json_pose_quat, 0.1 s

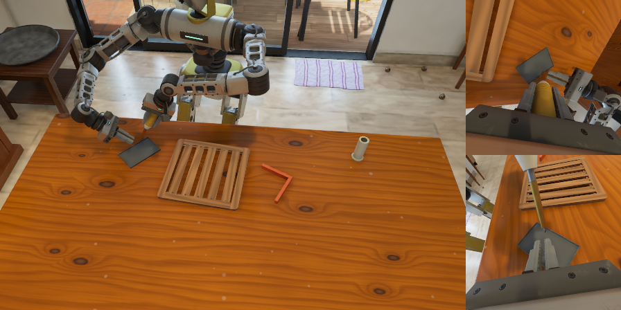R 459 -158 77, -19 72 -66, 96 28 3, 7. L 439 -59 190, 14 -47 -87, 31 -81 50, 31. Base. Camera 1267 555 1171, -61 -21 -77, -32 95 0
{"right": {"position": [0.459, -0.158, 0.077], "rotation": [0.320, -0.544, -0.732, -0.256], "gripper": 0.007}, "left": {"position": [0.439, -0.059, 0.190], "rotation": [0.255, 0.951, 0.171, 0.030], "gripper": 0.031}, "base": [0.000, 0.000, 0.000]}

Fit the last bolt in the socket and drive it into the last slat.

{"right": {"position": [0.451, -0.169, 0.087], "rotation": [0.271, -0.504, -0.783, -0.244], "gripper": 0.009}, "left": {"position": [0.451, -0.023, 0.197], "rotation": [0.230, 0.958, 0.172, 0.026], "gripper": 0.021}}
